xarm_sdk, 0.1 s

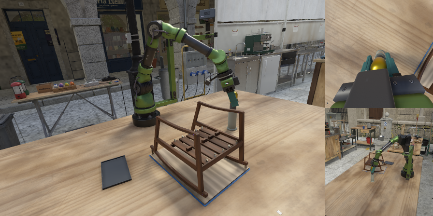R 367 312 141, 26 22 -94, 65 -76 0, 38. Camera 871 -317 416, -84 41 -35, 47 88 -9
arm.set_servo_cartesian([367.3, 312.5, 140.5, 179.9, -20.1, 40.4])
arm.set_gripper_position(343)

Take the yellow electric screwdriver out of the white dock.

arm.set_servo_cartesian([367.3, 311.5, 156.5, 179.9, -20.1, 40.4])
arm.set_gripper_position(253)
